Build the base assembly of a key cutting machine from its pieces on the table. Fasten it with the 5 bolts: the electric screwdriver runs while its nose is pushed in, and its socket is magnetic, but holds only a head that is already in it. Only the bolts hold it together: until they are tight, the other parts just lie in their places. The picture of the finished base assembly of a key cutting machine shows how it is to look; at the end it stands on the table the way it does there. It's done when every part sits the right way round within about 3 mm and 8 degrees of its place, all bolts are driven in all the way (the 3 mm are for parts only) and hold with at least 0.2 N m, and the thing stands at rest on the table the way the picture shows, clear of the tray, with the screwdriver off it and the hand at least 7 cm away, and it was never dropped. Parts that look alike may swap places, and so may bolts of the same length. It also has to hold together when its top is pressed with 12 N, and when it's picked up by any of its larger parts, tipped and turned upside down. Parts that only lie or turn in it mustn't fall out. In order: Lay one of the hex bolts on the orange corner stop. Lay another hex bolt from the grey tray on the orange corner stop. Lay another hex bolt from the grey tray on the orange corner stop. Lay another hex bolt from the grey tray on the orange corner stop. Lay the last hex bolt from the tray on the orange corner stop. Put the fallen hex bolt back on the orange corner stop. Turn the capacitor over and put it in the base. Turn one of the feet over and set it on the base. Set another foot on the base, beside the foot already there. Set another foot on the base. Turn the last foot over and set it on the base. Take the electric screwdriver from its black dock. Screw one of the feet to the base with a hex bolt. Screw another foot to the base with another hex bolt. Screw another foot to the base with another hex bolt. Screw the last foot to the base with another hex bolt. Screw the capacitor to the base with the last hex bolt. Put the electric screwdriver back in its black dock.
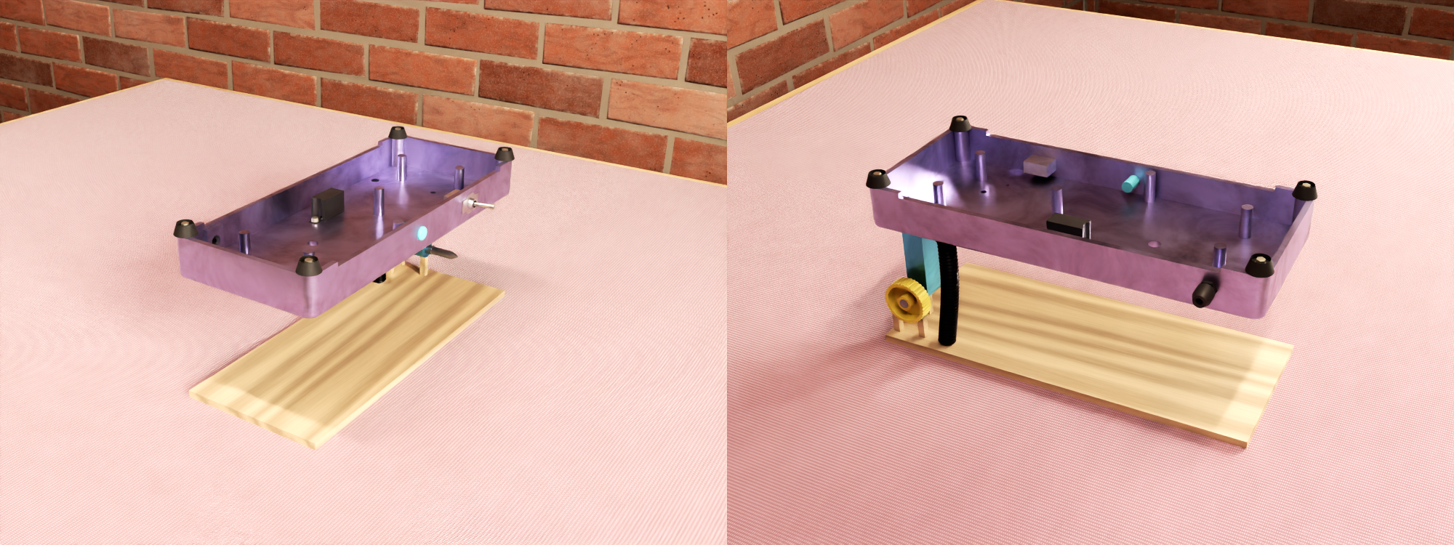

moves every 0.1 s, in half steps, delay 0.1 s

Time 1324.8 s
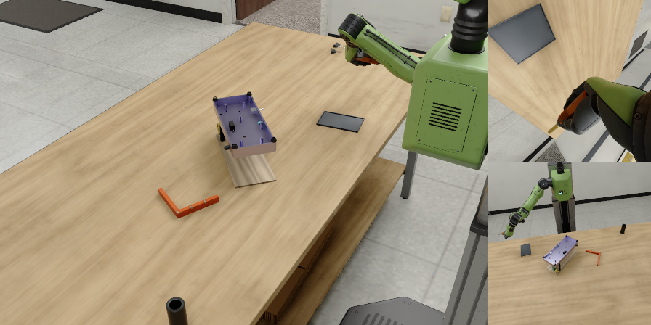C535 R600682653580549535440556557019t515529624i523561625m507565624r490543556e630674591

R419452500499506532500
R420450498499506532500
R420452496499506532500
R419452493500504530500
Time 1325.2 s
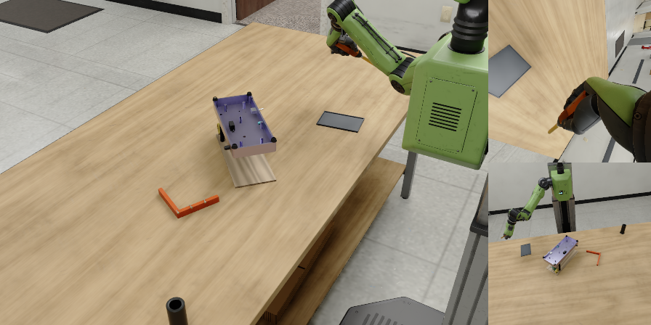C535 R582673653567568530432541560019t515529624i523561625m507565624r490543556e614670593

R419454489498504529500t503528489
R418458485498504529500
R417464482496504528500
R415468481496504528500
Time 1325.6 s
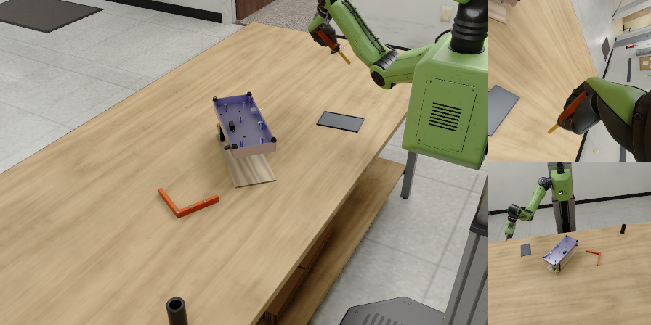C535 R564665651551582526426526562019t515529624i523561625m507565624r490543556e600665593

R414472479495504526500
R414474474495504526500
R414478472493504525500
R413482470491504524500
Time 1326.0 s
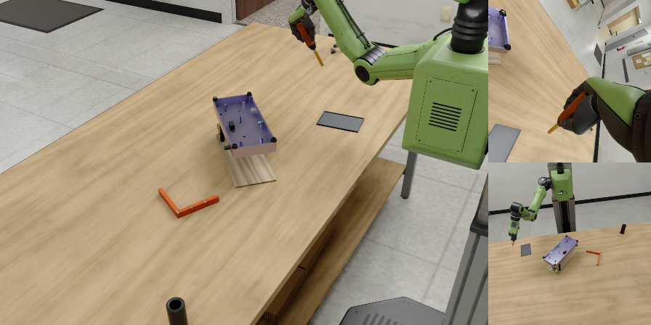C535 R544659646534592521424514564019t515529624i523561625m507565624r490543556e587660590

R414486466492504522500
R417488460492504522500
R420488457492504522500
R421490455490504520500
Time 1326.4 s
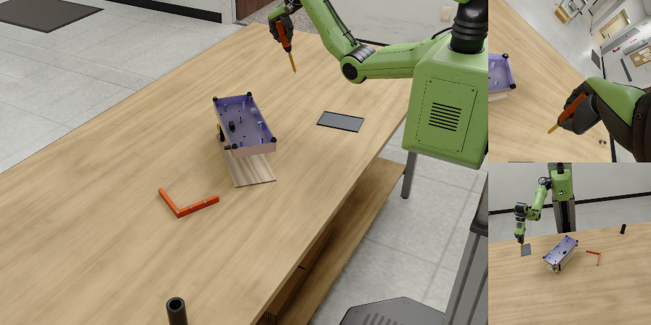C535 R525657639518597513424505565019t515529624i523561625m507565624r490543556e576656585

R422490456489504519500
R429488456489504517500
R436486459492504516500
R446488463493502514500
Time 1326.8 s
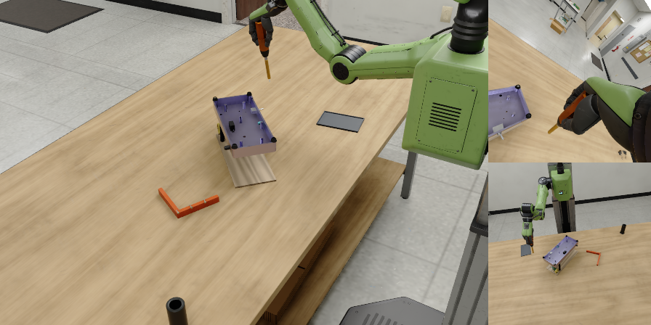C535 R508655629504600505426500568019t515529624i523561625m507565624r490543556e568653579

R457490467494502511500
R467492475495502509500
R475494482495502507500
R488496491
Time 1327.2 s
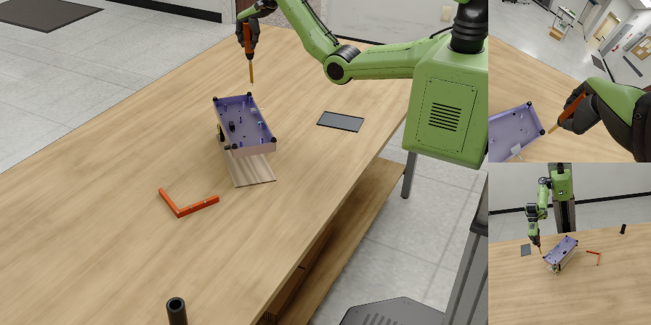C535 R497653622495600499428497569019t515529624i523561625m507565624r490543556e563651575

R497498497
hold
hold
hold
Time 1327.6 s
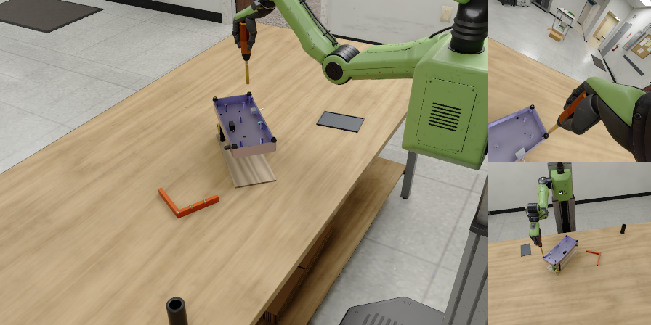C535 R495653621494600498428497569019t515529624i523561625m507565624r490543556e563651574

Rt503528489
Ri498487495
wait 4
Rt504528489
hold
hold
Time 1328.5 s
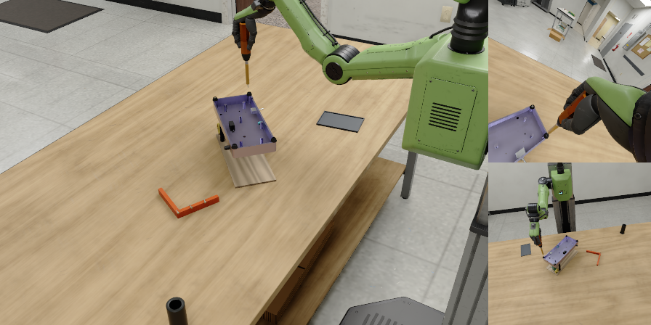C535 R495653621494600498428497569019t515529624i524561625m507565624r490543556e563651574

hold
hold
hold
Rt502528489
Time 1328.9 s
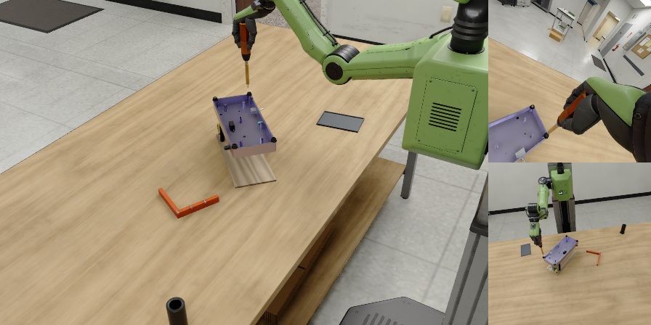C535 R495653621494600498428497569019t516529624i524561625m507565624r490543556e563651574

hold
hold
hold
hold
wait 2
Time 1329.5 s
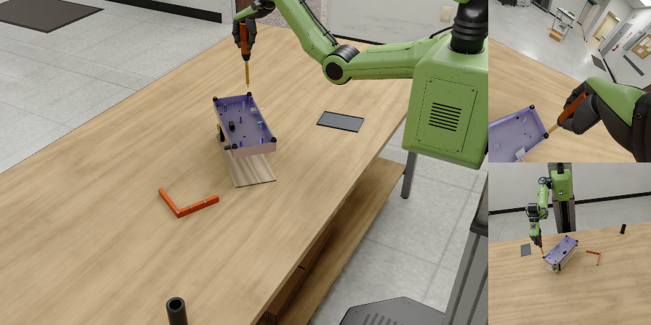C535 R495653621494600498428497569019t516529624i524561625m507565624r490543556e563651574

hold
hold
hold
hold
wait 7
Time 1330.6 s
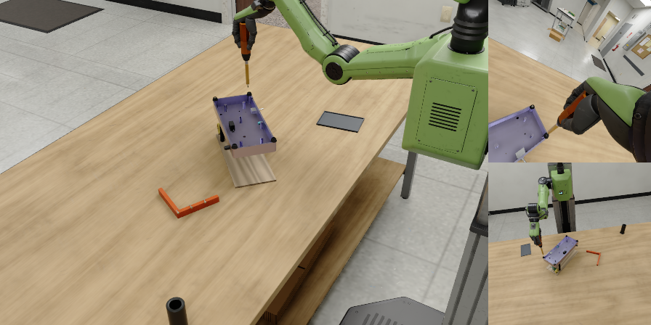C535 R495653621494600498428497569019t516529624i524561625m507565624r490543556e563651574

Ri498488495
hold
hold
Ri498488496
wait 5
